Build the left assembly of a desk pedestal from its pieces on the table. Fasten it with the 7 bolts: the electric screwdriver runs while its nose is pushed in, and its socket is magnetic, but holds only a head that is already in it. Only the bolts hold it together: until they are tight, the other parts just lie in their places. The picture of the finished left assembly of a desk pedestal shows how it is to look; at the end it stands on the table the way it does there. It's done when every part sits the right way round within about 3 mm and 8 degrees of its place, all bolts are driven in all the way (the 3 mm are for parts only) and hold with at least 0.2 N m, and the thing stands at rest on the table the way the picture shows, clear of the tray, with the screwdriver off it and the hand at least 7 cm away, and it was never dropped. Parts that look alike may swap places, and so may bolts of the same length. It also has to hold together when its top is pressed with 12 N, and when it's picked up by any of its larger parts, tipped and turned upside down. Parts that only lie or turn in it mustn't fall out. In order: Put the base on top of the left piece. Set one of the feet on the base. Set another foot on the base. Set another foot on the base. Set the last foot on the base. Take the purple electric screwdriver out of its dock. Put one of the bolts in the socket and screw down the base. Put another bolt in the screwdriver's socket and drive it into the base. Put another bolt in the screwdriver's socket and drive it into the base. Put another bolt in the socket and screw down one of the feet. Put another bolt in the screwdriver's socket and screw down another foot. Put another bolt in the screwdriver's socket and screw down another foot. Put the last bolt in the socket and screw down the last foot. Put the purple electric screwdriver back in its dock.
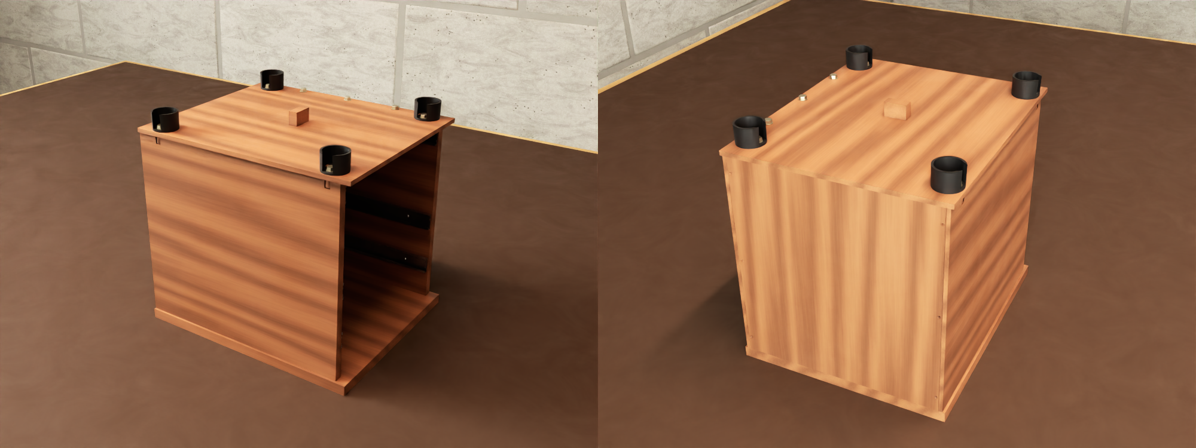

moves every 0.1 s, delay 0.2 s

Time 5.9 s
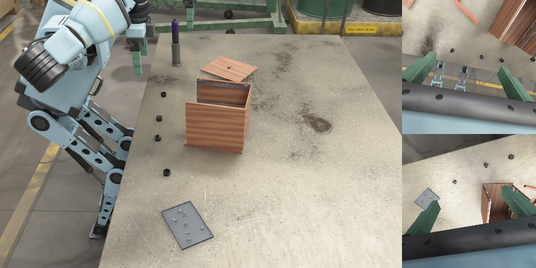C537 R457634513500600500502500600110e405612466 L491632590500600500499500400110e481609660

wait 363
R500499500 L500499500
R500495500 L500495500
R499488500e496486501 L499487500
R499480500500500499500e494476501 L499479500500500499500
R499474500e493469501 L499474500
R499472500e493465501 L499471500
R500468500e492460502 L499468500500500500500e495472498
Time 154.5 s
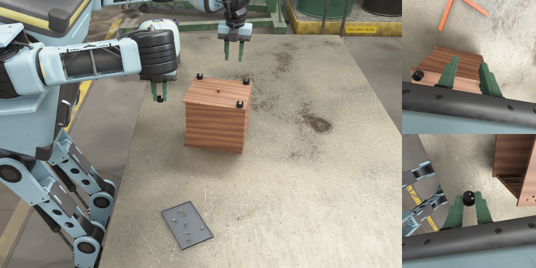C537 R467674532500600501600500498021e474599459 L528662579501600500598499479037e465612619

R542485489499484500500 L480502546
R541500490500486500500e501504493 L481502545
R534511492501489500500 L481503545
R522516495500493499500 L480504547
R508515499500497499500 L480504546
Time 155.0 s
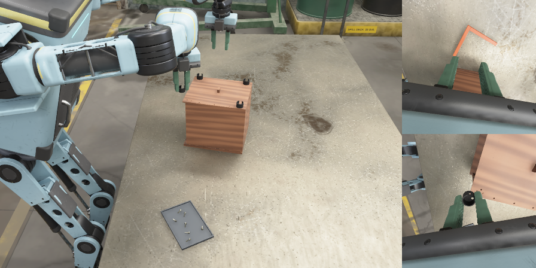C537 R486665527499600500596501528021e474595453 L517663604501600500598500479037e450612638

R501510500 L480505546
R500504500 L481505546
L482505544
L483505541
L487503531
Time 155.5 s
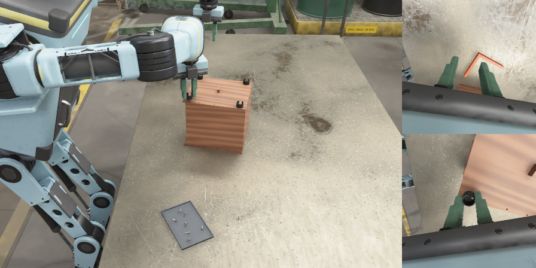C537 R490671527500600501595500532021e474599452 L506666629500600500598500479037e434612650

L491502520
L495501510
hold
hold
hold
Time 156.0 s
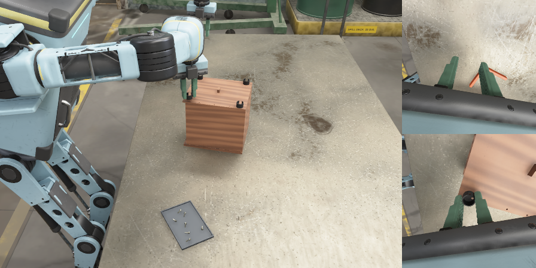C537 R490671527500600501595500532021e474599453 L500667642500600500598500479037e425612654

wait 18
R500501500
R501503499500501500500
R501504499500502500500
hold
R500501500
R500501501
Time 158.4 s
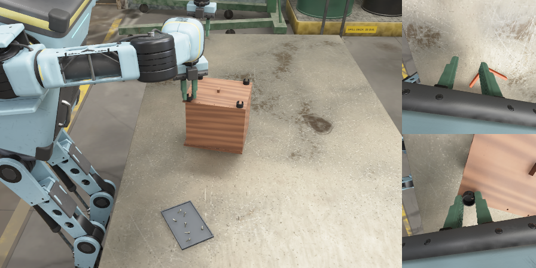C537 R490672526500600501595500531021e474600452 L500667641500600500598500479037e425612654

R499502501
R499502499
hold
R501501499
hold
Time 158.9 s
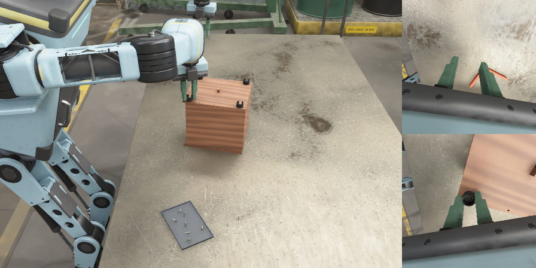C537 R490672527500600501595500530021e474600453 L500667641500600500598500479037e425612654

R501501500
R500501501
hold
hold
R500501500
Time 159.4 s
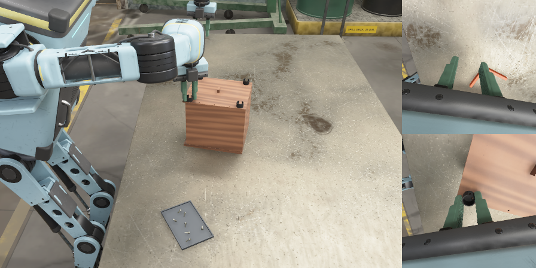C537 R490672526500600501595500530021e474600453 L500667641500600500598500479037e425612654

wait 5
Re501520496
hold
hold
hold
hold
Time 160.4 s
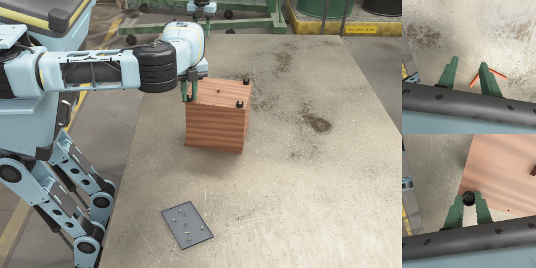C537 R490672526500600501595500530021e474605452 L500667641500600500598500479037e425612654

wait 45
R500501500500500500517
hold
hold
hold
hold
hold
R500501500
hold
R500499500
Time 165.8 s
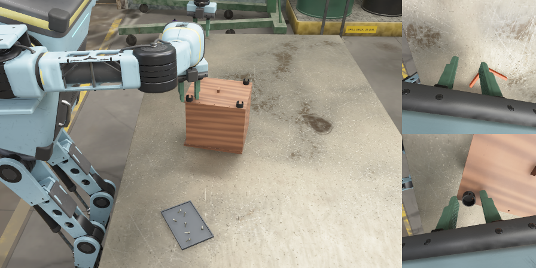C537 R490673526500600501595500530038e474605452 L500667641500600500598500479037e425612654

R500493500
R500485500
R500473500
R499465500
R500469500
R500480500
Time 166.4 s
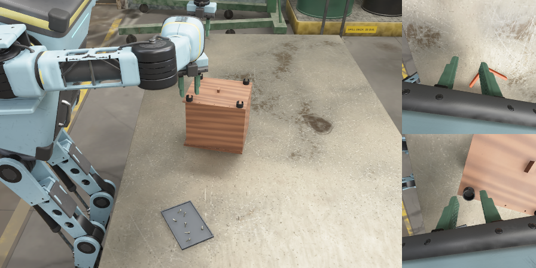C537 R490666526500600501595500530038e474602451 L500667641500600500598500479037e425612654

R500491500499500501500
hold
hold
R500500500
hold
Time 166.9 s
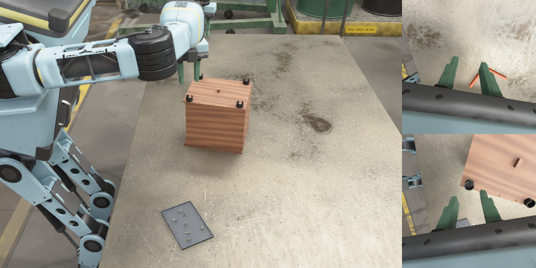C537 R490656526499600500595501530038e474597451 L500667642500600500598500479037e425612654

B500499500
B501494500
L500500500 B501486500
B502478500
B502473500
B502470500
B503469500
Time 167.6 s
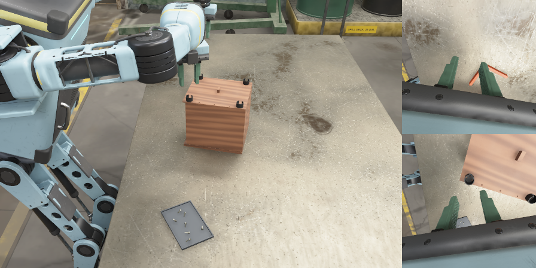C537 R491656521499600500595501531038e474597446 L501667637500600500598500479037e425612649

B503470500
B502472500
B502477500
B501484500
B501492500
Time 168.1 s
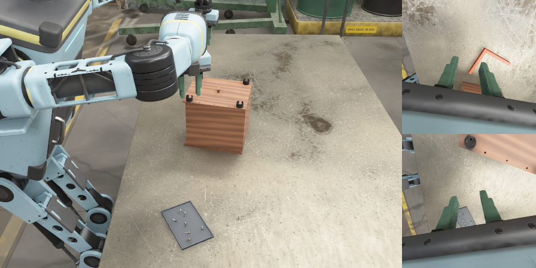C537 R492656504499600500595501530038e475597429 L502667619500600501598500479037e426612632

hold
hold
hold
hold
hold
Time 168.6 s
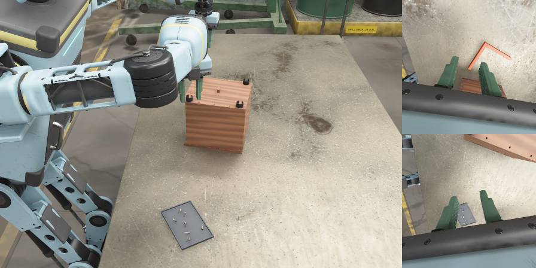C537 R492656500499600500595501531038e476597425 L502667615500600500598500479037e426612628

hold
hold
hold
hold
hold
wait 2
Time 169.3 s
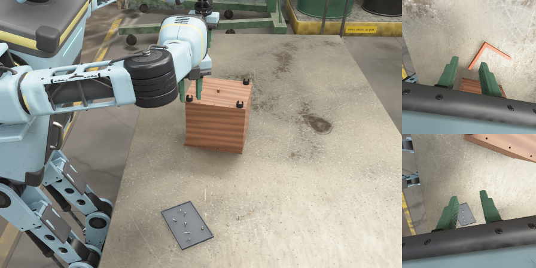C537 R492656500499600500595501531038e476597425 L502667615500600500598500479037e426612628

hold
L500499500
L500493500
L499486503500500500503
L494479513500501500500
L488475525500502500500
L483478535500502500500
L480485541500502500507
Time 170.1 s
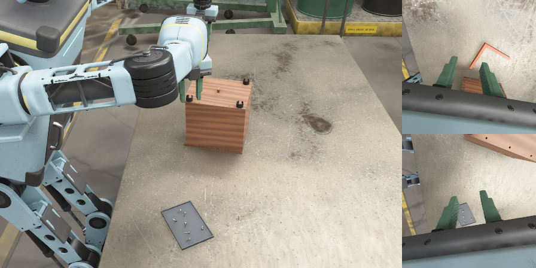C537 R492656500499600500595501530038e476597425 L500660619500600501597500478040e425610628

L479492543500503500500
L478496545500503500503
L477498545500503500500
L478498544500503500500
L478499545501503500500
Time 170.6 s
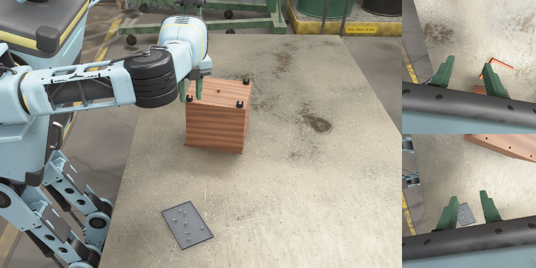C537 R492656500499600500595501530038e476597425 L489654642500600500596500473050e414608632

L478500545501503500500
L478501545500503500500
L479503544500503500505
L481507540501503500500
L484510533501502500496
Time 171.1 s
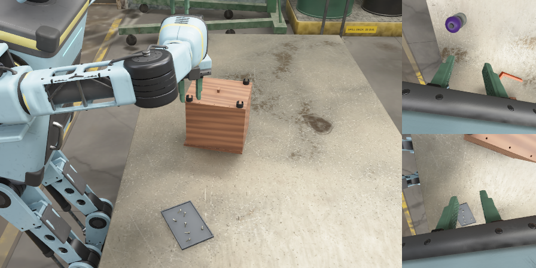C537 R492656500499600500595500531038e476597425 L476654667500600500594499467051e408607633

L490512520
L497512508
L500508502
hold
hold
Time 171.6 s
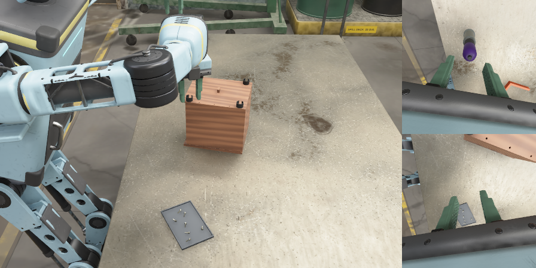C537 R492656500499600500595501530038e476597425 L470659679500600500594500465052e409608633

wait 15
L500501500
L501506500
L501513501500500501500
L501521501
L501526501
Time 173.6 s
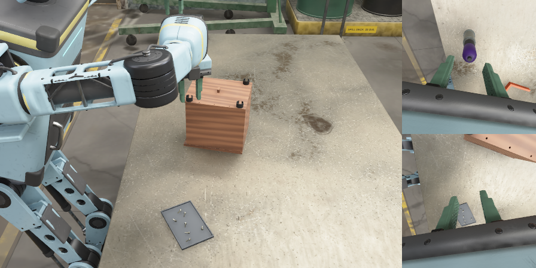C537 R492656500499600500595501531038e476597425 L470660679500600500594500465052e409608633

L500527501
L500527500
L500527500
L500526500
L500521500
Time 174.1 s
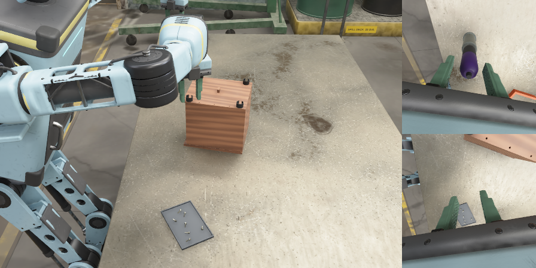C537 R492656500499600500595501531038e476597425 L471674679499600500594501465052e411611632

L500515500
L500507500
L500502500
L500500500500501500460
L500500500500501500460
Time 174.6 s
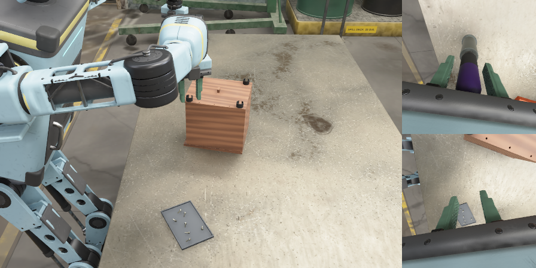C537 R492656500499600500595501531038e476597425 L471684679500600500594501465052e413613632

L500500500500500500460
L500500500500500500467
hold
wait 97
R500497499 L500497500
R500492498 L500490500
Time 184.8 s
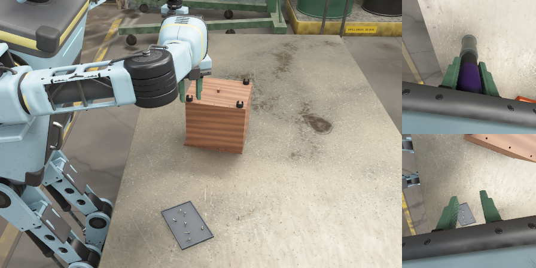C537 R492656500499600500595501531038e476597425 L471684679500600500593500464030e413613632

R499495490500501500495 L500478500
R498508475499504500500 L500464500
R498521463498506500488 L500454499
R498529458498506500500 L501448499
R497532459498507500494 L501448496500501500500
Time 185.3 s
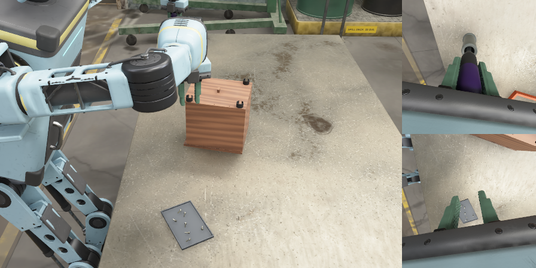C537 R492657493500600499596501527027e475596420 L471672679500600500593501464030e411611632

R498533460498507500500 L502451488499503500500
R498533462498507500495 L504458476498507500500
R497533461498507500500 L507468463497510500500
R497533461498506500496 L508476455497512500500
R498533461498506500500e489512472 L509481451496512500500
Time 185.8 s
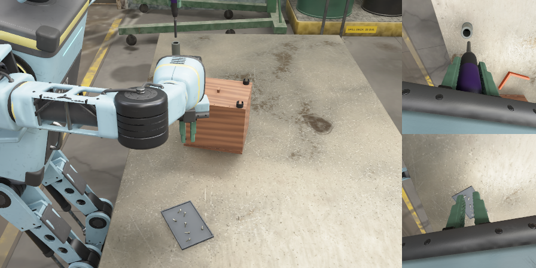C537 R491675471499600495599501514015e473604401 L472647672500600499590500457030e409606633

R498533461498507499500 L509485449496512500500
R498533461498507499500 L509487448496512499500
R498534461498507500500 L508487448496512499500
R498534461498507500500 L509486447496512499500
R498534463498506499500 L509486447496512499500
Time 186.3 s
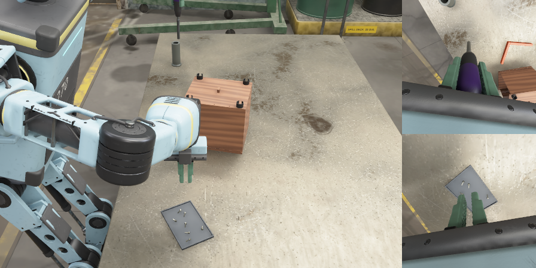C537 R490694449499600492600501501011e467612386 L477638645500600493578496438030e405605633

R499533468499505499500e489512484 L509486447496512499500
R499529477 L509486447496513499500
R499522489 L508487447496513499500e518498496
R500513497 L508487448496512498500
L508490448496513498500
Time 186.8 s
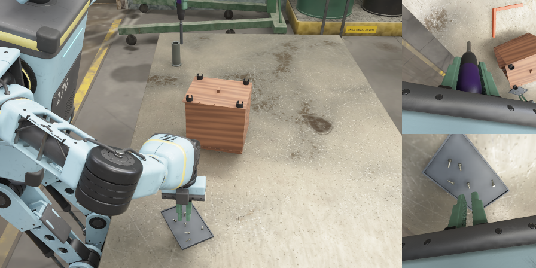C537 R489711433499599490600500493011e460620377 L482630616500599488562491422030e411606632

R498504500 L509494446496513499500e525500493
L510492446496513498500
L510493446496513497500
L509497447496512497500
L508500447496512498500e529500487
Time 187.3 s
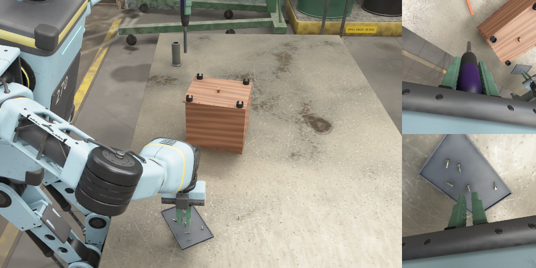C537 R489714432499599490600500493011e460621377 L487625587500598481541483410030e424605629

L509502447497512498500
L509502447497512497500
L508502447496512497500
L508504447496512497500
L509504448497511497500e530501476
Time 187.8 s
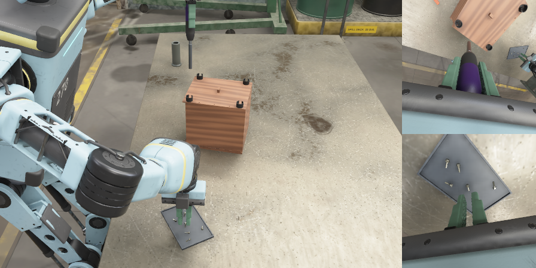C537 R489713432499600490600500493011e460621377 L492626558500597476518476405030e440606620

L509504448497511497500
L510503447497511496500
L510503448497510496500
L509504448497509497500
L508504449497509497500
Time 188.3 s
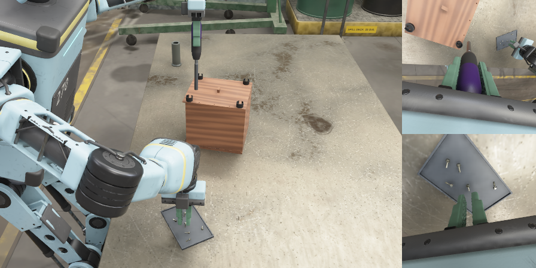C537 R489713432499599490600500493011e460621377 L497628529500596471496471405030e458607606

L507503452497508497500e520499467
L506502460497507497500
L504501473498505498500
L502501485
L501500495
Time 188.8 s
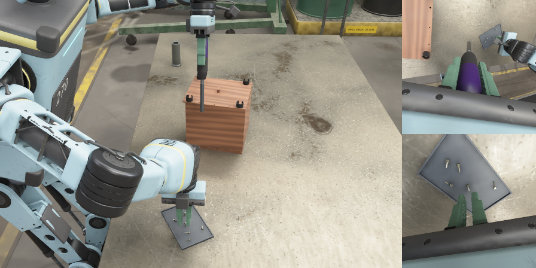C537 R489713432499599490600500493011e460621377 L501630503500594466480467408030e470608588

L500499499
hold
hold
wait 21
R500500500500501500500
R500502499
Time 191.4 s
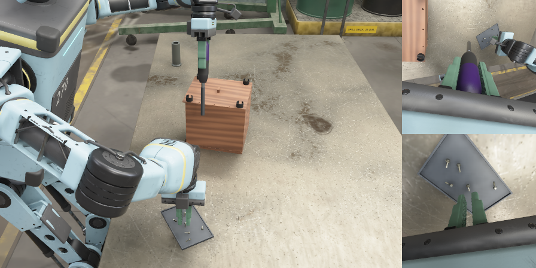C537 R489713432499599490600500493011e460621377 L502630501499594466479466408030e472608584

R501505499500501500500
R501506499
R501505499
R500505500
R500506500
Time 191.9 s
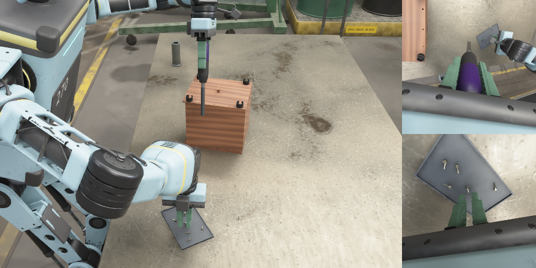C537 R489715432499599490600500491011e460622377 L502630501499594466479466408030e472608584

R500506500
R500505500
R500503500
R500502500
R500502500
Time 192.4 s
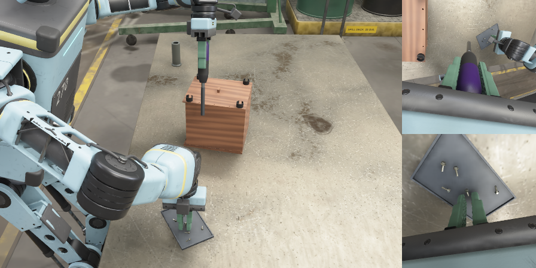C537 R489718432499600490600500491011e460624378 L502630501499594466479466408030e472608584

hold
R500501499
R500502499
R500500500
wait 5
R500500500500500500496
hold
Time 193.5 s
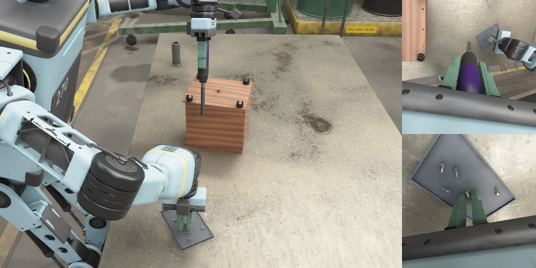C537 R489719432499599490600500491011e460625378 L502630501499594466479466408030e472608584

R500500500500501500497
hold
R500500500500500500497
hold
hold
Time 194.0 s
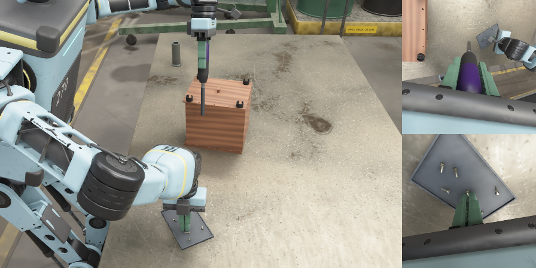C537 R489719432499599490600500490002e460625378 L502630501499594466479466408030e472608584

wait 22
L500498500
R500494500 L500492500
R500487502 L500488500
R503478510503500500500 L500497500
R505473520508499500500 L501511500
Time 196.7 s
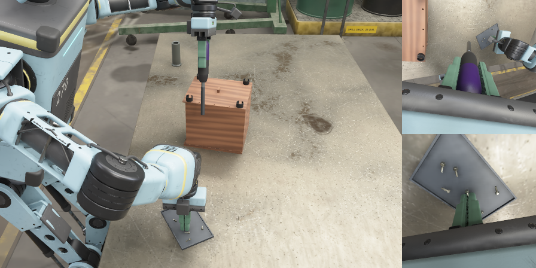C537 R489718432499599490600500491002e460624378 L502629501499594466479466408030e472607584

R508470531517499499500 L501516497500501500500
R510470538526499499500 L500513493
R511469541530498499500 L499507493
R511469543531498498500
R512467545531498498500e493508494
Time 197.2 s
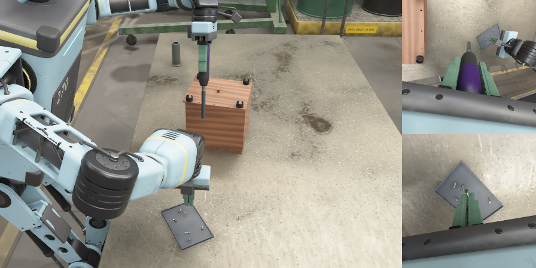C537 R492703445500599514600501492002e458620374 L502633500499594466478467408030e472609583

R512467545531498498500
R511467544531499498500
R510469541529499498500
R509471537521499498500
R507476532512500499500
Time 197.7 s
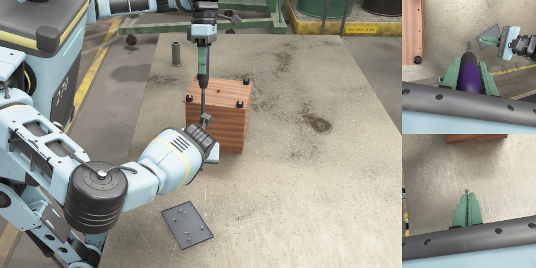C537 R498685469501576566600501497002e455626371 L502634499499594466478467408030e472610583

R503483523
R501489514
R500494507501500499500
R500499502
hold
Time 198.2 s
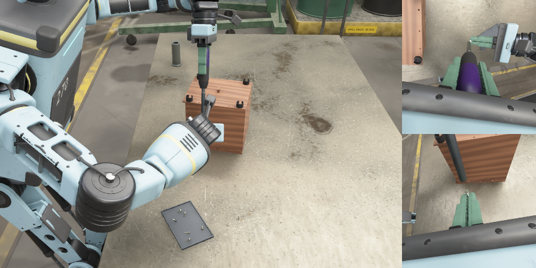C537 R501674484502560580600500498002e457630376 L502634499499594466478467408030e472609583

hold
hold
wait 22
L500500499
L500501498
L500502497
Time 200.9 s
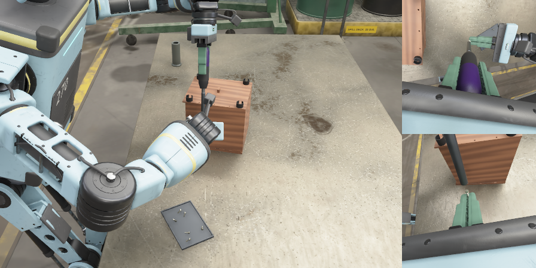C537 R501673484502560580600500498002e457630377 L502634499499594466478467408030e472610583

L500504497
R500499500 L500505498
L500504499
L500502499
L500501499
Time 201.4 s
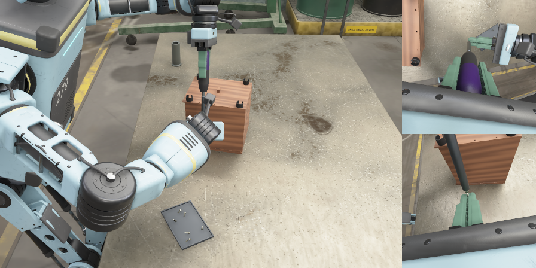C537 R501673484502560580600500498002e457630377 L502636497499594466478467408030e472610582

L500501500
hold
L500501501
L499501500
L499500499
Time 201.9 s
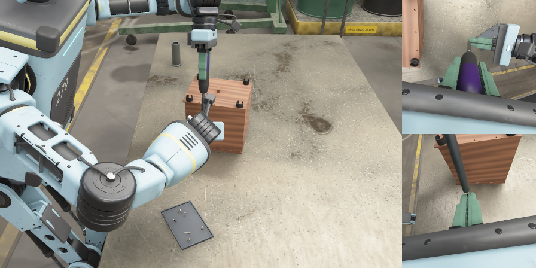C537 R501673484502560580600500498002e458630377 L502637497499594466478466408030e472611582

hold
L500500499500497501500
L501500499500493502500
L501500500500489504500
L501500500500485505500
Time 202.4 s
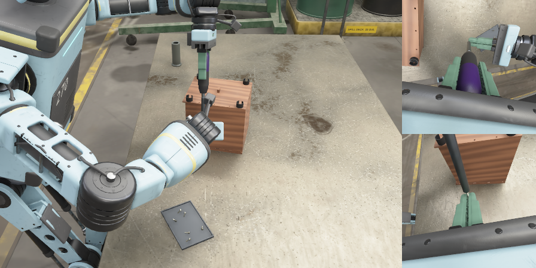C537 R501673484502560580600500498002e458630377 L502637497499594466481467408030e472611582

L500500500500480507500
L499500500500474509500
L499500500500469511500
L500500500500467512500
L500499500501466512500
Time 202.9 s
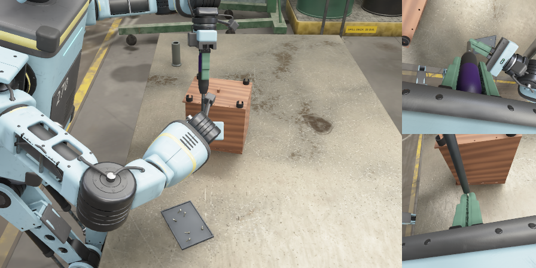C537 R501673484502560580600500498001e458630377 L502637497499594466522467408030e473611582

L500499500501465512500
L500500500500467511500
L500500500500471510500
L500500500500480507500
L500500500500491503500
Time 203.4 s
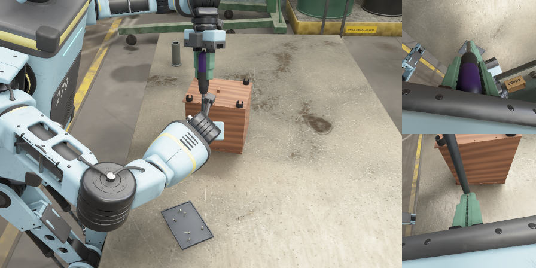C537 R501673484502560580600500498002e458630377 L502637497500594466578479441030e472610582

hold
hold
L500500500500500500500
Le502518493
hold
hold
